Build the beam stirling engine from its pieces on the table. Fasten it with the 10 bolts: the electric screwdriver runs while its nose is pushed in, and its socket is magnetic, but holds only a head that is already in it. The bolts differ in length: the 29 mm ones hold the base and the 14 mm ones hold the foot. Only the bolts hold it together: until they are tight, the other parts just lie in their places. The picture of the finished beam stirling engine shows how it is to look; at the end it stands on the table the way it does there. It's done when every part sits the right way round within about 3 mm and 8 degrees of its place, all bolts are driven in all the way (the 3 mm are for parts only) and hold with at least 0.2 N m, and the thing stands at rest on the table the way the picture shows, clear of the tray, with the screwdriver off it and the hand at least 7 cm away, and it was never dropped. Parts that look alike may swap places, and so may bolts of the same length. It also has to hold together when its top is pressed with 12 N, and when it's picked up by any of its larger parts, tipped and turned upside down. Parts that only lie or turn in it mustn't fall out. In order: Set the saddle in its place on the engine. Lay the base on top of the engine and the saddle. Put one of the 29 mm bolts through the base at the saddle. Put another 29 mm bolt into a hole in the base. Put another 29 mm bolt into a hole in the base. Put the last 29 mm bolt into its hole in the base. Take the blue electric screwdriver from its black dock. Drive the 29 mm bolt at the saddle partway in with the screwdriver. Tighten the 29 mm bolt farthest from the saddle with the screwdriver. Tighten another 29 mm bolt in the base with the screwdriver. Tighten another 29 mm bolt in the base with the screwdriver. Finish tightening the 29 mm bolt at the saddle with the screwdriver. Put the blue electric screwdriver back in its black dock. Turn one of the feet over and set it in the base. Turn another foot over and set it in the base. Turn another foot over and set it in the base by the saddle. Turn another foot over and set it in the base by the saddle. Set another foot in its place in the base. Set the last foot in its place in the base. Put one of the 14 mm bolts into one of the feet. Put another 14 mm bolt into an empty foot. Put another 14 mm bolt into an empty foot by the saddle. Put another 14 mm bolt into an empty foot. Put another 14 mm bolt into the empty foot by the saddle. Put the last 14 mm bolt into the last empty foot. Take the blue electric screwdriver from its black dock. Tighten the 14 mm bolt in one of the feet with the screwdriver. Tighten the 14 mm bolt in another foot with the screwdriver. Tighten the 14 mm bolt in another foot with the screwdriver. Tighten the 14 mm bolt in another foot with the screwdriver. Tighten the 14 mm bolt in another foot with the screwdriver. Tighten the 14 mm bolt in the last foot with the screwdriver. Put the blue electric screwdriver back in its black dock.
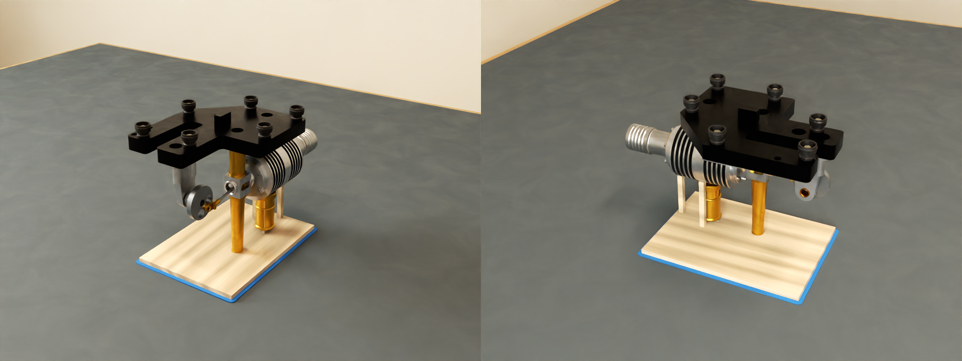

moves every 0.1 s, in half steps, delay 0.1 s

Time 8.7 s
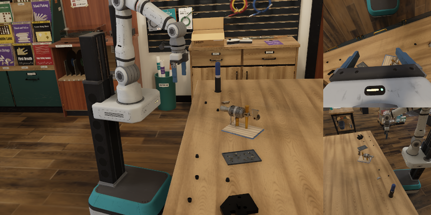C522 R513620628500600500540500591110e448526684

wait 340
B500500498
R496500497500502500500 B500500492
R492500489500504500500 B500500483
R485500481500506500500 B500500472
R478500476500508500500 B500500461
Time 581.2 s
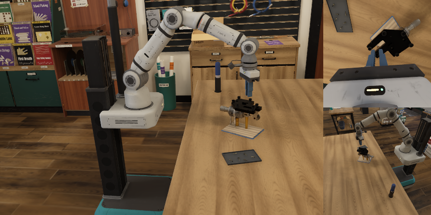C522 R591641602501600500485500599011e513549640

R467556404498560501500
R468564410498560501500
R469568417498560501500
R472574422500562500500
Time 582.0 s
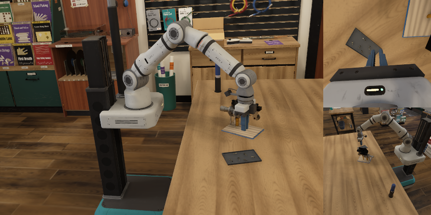C522 R579669569500600500566499575011e516563618

R489572470500540500500
R492556481500526500500
R497540490499514498500
R498528496
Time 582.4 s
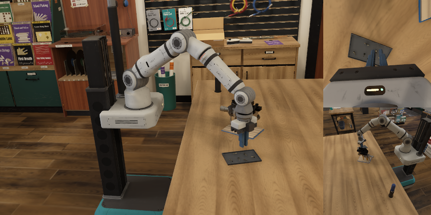C522 R577684563500600500585500552011e519572612

R499518498
R500510500
hold
hold
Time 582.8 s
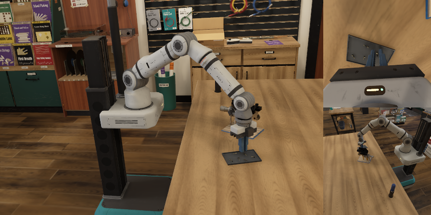C522 R577689562500600500586500550011e520575611

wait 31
R500502500
R499504498
R499506498
R499506498
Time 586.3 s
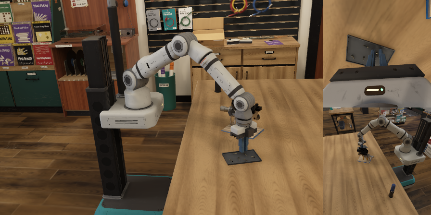C522 R577689562500600500586500550011e520575611

R500506500
R500506500
R499506498
R497506499
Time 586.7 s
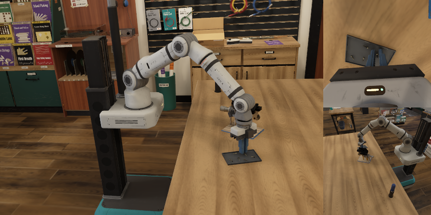C522 R577691562501600500586500550011e521576610

R497506499
hold
R500504500
hold
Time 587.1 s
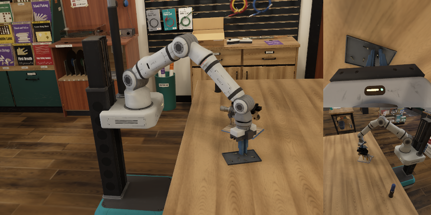C522 R576692562501600500586500550011e521576610

R500504500
R500504500
hold
R499506498
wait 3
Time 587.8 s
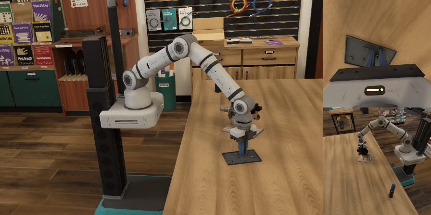C522 R577692562500600500586500550011e521577610

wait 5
R499508498498500501489
hold
R500508500500500500500
hold
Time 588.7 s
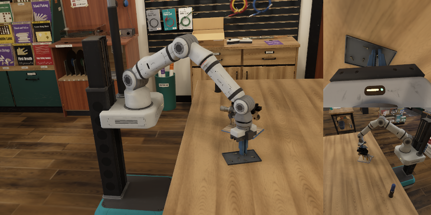C522 R577692561500600500586500550006e521577610

hold
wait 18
R498500501
R497490499
R497472504504504503500
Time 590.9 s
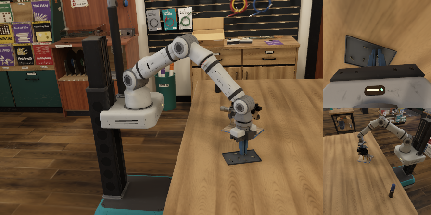C522 R577692562500600500586500550006e521577610

R498452510513510507500
R500438521524518512500
R499428532539526518500
R500420543547532520500
